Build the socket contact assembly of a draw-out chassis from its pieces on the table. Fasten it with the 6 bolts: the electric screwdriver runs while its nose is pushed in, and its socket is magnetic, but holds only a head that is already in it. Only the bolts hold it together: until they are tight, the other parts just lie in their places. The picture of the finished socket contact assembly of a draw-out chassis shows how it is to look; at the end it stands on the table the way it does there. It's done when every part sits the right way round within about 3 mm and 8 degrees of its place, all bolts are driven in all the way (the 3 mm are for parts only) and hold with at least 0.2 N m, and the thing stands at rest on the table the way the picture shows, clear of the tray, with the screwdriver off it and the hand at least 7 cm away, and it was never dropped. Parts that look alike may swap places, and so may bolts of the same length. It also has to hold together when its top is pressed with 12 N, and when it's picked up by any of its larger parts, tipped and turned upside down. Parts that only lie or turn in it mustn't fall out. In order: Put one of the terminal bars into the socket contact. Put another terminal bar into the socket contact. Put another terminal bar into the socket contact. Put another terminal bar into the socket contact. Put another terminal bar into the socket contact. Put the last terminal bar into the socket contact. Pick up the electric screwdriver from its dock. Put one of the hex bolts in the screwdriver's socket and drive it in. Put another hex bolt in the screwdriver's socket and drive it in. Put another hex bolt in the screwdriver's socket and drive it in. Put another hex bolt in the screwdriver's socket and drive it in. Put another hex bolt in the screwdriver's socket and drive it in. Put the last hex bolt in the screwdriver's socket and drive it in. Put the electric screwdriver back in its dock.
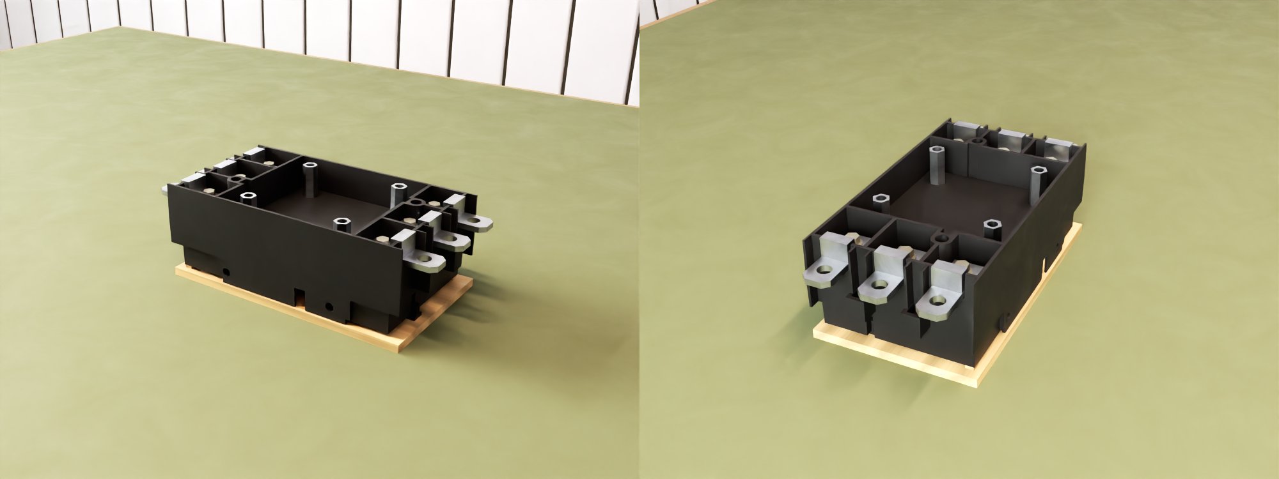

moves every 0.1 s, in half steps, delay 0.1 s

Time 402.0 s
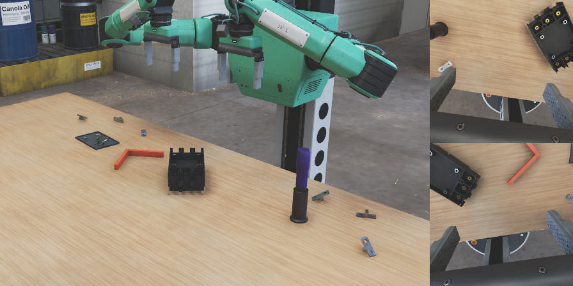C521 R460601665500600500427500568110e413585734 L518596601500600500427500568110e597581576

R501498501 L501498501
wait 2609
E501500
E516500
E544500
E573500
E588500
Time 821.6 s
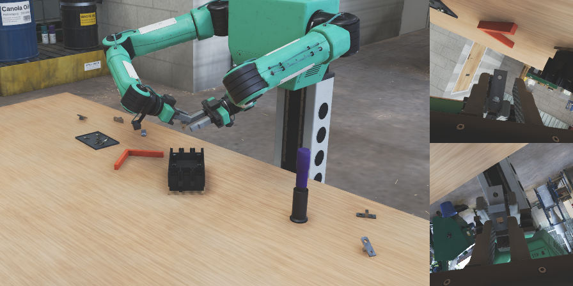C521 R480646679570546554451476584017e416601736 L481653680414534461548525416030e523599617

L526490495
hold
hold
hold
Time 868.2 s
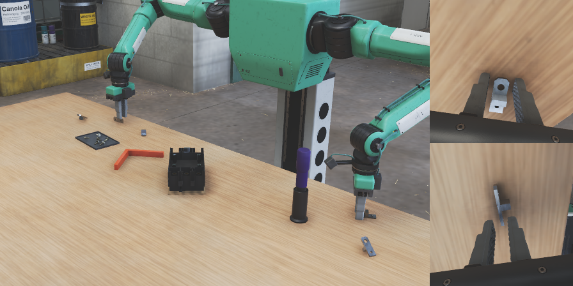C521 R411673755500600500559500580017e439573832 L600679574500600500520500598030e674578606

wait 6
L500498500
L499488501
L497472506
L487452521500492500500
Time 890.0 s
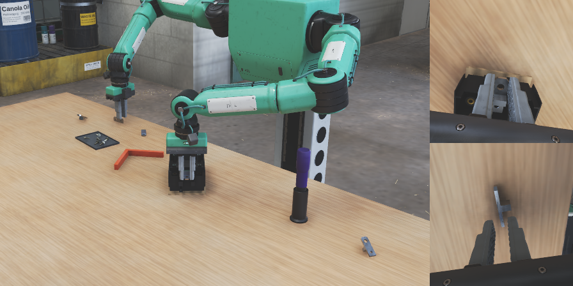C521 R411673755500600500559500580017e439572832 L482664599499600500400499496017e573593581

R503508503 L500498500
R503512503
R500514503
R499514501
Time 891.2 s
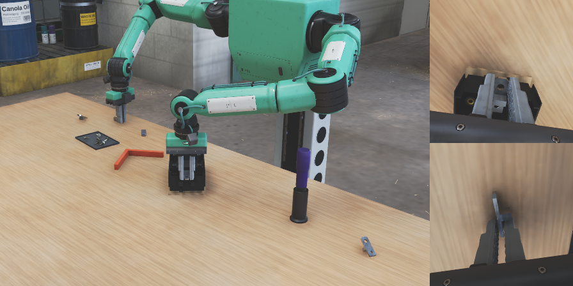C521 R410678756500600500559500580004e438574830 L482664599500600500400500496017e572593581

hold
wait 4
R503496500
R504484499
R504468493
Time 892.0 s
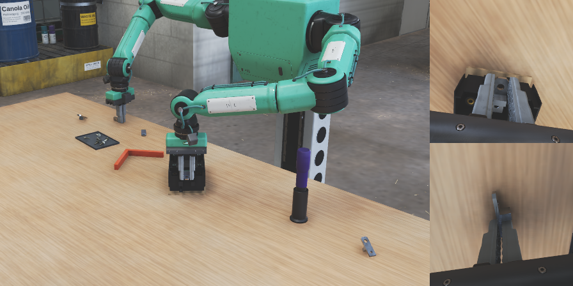C521 R410678756500600500559500580004e438574830 L482664599500600500400500496017e572593581

R512452472500506494500
R521444447500512486500
R529444426502516476500 L501498501
R532452417503518472500
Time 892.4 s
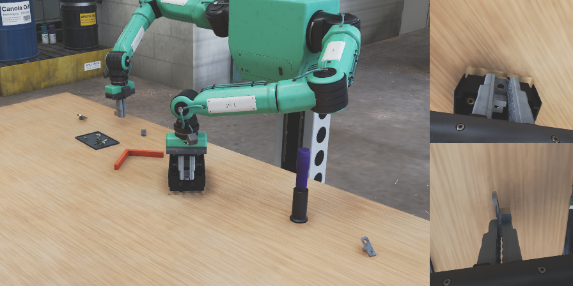C521 R413669750505600500563497578004e437574830 L482664599500600500400500496017e572593581

R535458412505520470500e449536438
R536464413506522472500 L501500501500500500515
R536468410508522470500e451530425 L501500501500500500506
R535474412508520470500 Le499506501
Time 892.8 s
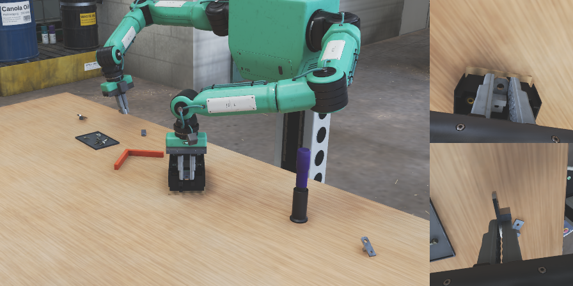C521 R419660732525597501571481568004e428581818 L482664600500600500400500496029e572593581

R532474412508520470500e457530420
R535476412509520472500
R533478410511520471500 L503494500
R537488412512518469500 L503496500
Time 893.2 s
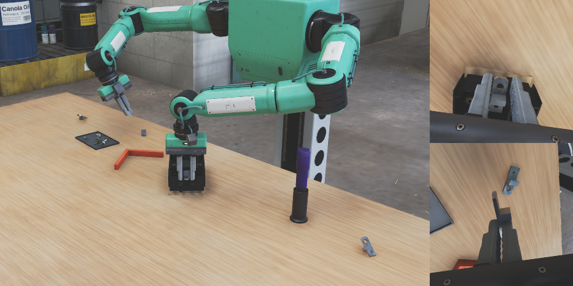C521 R426655714545589502574461555004e419587802 L482665600500600500400500496023e572594581

R537490412513518471500 L501486499
R537488412513518473500 L501470499499500501507
R536488410515518472500e484526405 L497448503500500503500
R533492410515516472500 L491434514500500506500
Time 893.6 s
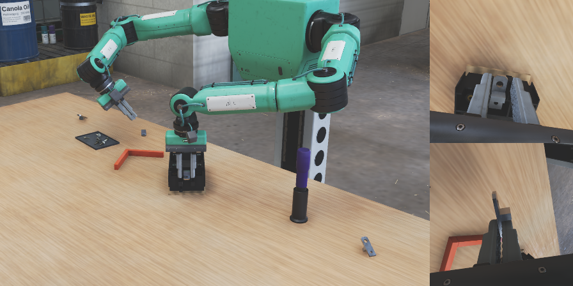C521 R433653695564577503569440540004e414594784 L482662599500600500400500496030e573592581

R532494409515516472500 L478434541501500510500
R535496409518514472500 L467448570500500514500
R535496409518514472500 L460464588498500516500e462492512
R536500410518512472500 L457474591498500516500
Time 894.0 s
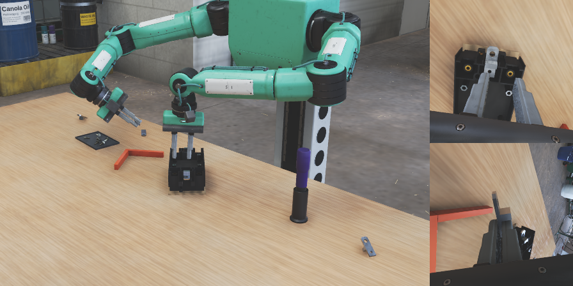C521 R439652676579561504559423525004e413600764 L477649607493600500400493496030e570588581

R536502410519512471500 L454476594500500517500
R535506412519510474500 L454476594500500517500
R530504419517508478500 L454478594500502517500e446500524
R526502431513506482500 L454480594501502516500
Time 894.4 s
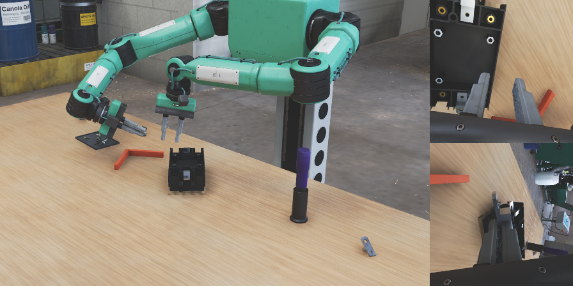C521 R446653656590543504542410509004e416608743 L467645627481598499402481496030e560588584

R520500448507504490500 L455486592500500517500
R514496465502502496500 L458496590500500517500
R507494482 L461506578500500514500e450512534
R504496496 L465514559501500510500
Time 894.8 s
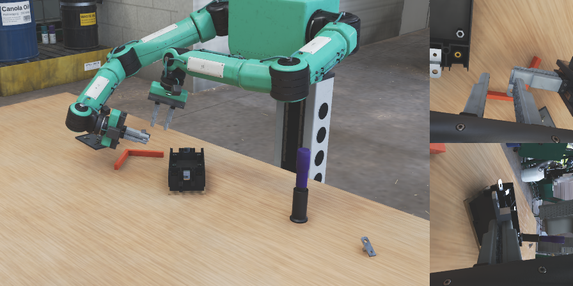C521 R450653645594534504534406502004e421611730 L458642646470595499405470496030e549589591

R503498500 L475520532500500506500
L487522512
L497512500
hold
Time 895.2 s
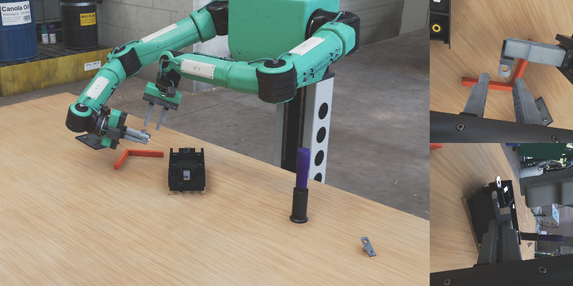C521 R450653644594534504534406502004e421611730 L452646654466594498406466496030e542592596

hold
hold
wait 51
L500500500
L497504500
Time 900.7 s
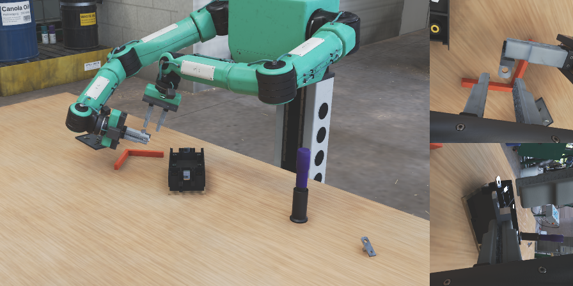C521 R450653644594534504534406502004e421611730 L452647654466594498406466496030e542592596

L494510500499498501500
L493518501
L491520503
L493518501
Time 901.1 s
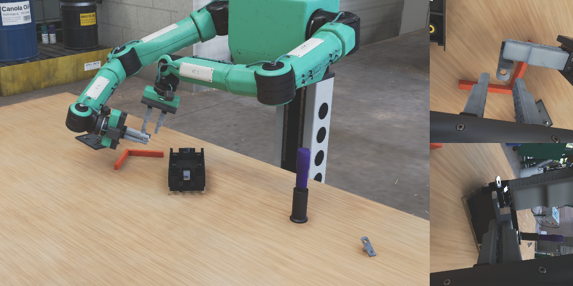C521 R450653644594534504534406502004e421611730 L450649654465594498406465496030e541593597

L496514501
L497510500
L500504500
hold
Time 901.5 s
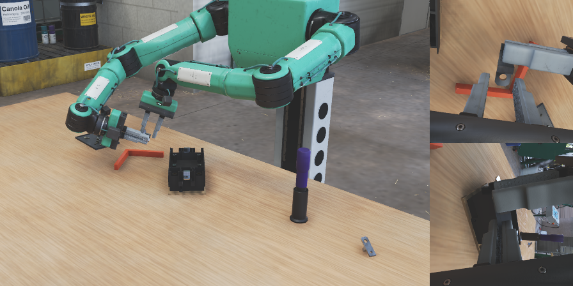C521 R450653644594534504534406502004e421611730 L448653654466594498406465496030e541595598

L503500500500500500470
hold
L503498500
hold
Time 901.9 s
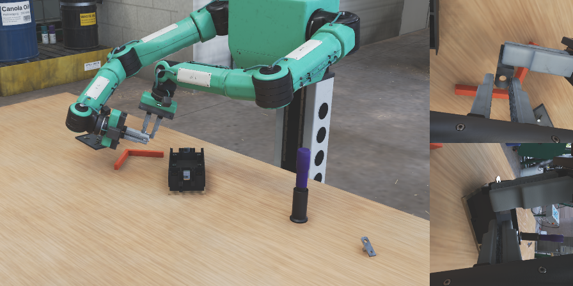C521 R450653644594534504534406502004e421611730 L448653654466594498406466496017e541596598

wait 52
R503498500501500501515
R503498500501500501513
R503498500500500500500
hold
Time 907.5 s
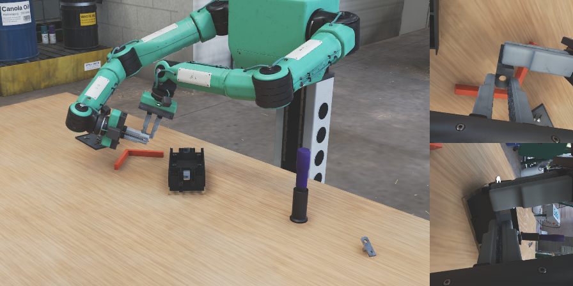C521 R450653644594534504534406501004e421611730 L448653654466594498406465496017e541596598

hold
hold
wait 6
R501498501
R489492500
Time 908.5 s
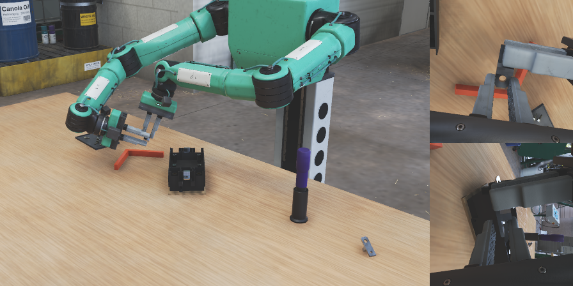C521 R450653644594534504534406502017e421611730 L448653654466594498406466496017e541596598

R473486501500500500513
R453482517501500504500 L507490502
R434484541503502509500 L514480503e502486493
R428490566505502517500e471468547 L534480504502500496500
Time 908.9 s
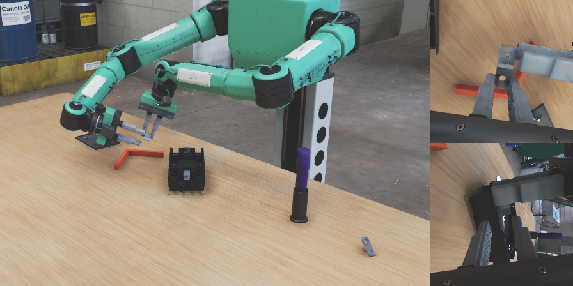C521 R445651645594535504535406501030e421609729 L449653654466594498406466496017e541596598

R436500581507504524500 L558488503502500490500
R441500589508504528500 L578500500500500489500
R445502596506504530500 L588514502502500487500
R447504595506504530500 L574528499502500487500
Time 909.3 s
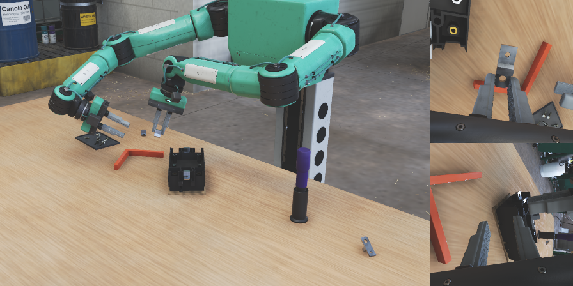C521 R430651661587549503549413496030e414602744 L459650654470595498405470495017e545593594

R441506595508506528500 L554536496502500490500e524514488
R441508595508506528500 L531532498500500494500
R444510595506506530500e495466579 L516524499
R445508596506506530500
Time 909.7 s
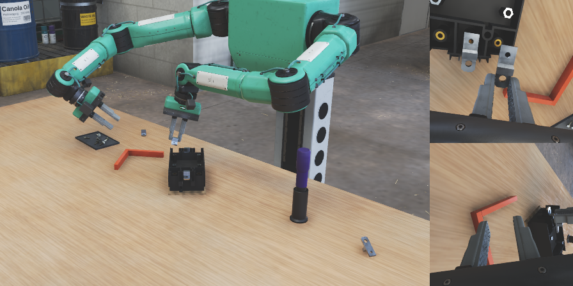C521 R418652680575566503565425490030e411596763 L470657654477597499403477495017e551596591

R447506592506508530500 L503502500
R448504594506508530500 L503498500500500500500
R453504595505508528500
R452508598505508528500
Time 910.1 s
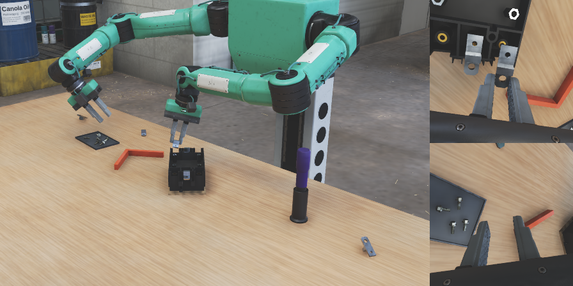C521 R406654700560580502579441483030e412589781 L471659654477597499403477495017e551597591

R455510598505508528500
R452512601505508528500e527476574
R451512602504508530500
R450514601504510530500
